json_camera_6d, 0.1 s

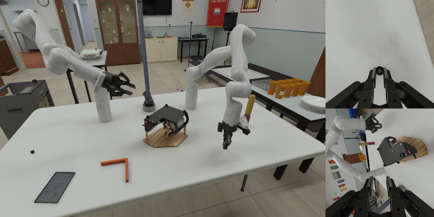R -165 -96 819, 80 29 52, -50 79 34, 30. L 333 188 879, 0 88 48, -26 47 -85, 15. Camera 1410, -1 -87 -49
{"right": {"position": [-0.165, -0.096, 0.819], "rotation": [0.312, 0.534, -0.786, -0.505, 0.794, 0.339], "gripper": 0.030}, "left": {"position": [0.333, 0.188, 0.879], "rotation": [0.966, 0.120, -0.228, -0.257, 0.465, -0.847], "gripper": 0.015}}

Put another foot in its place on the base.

{"right": {"position": [-0.123, -0.083, 0.813], "rotation": [0.332, 0.648, -0.685, -0.508, 0.735, 0.449], "gripper": 0.030}, "left": {"position": [0.322, 0.157, 0.866], "rotation": [0.966, 0.186, -0.180, -0.242, 0.409, -0.880], "gripper": 0.000}}
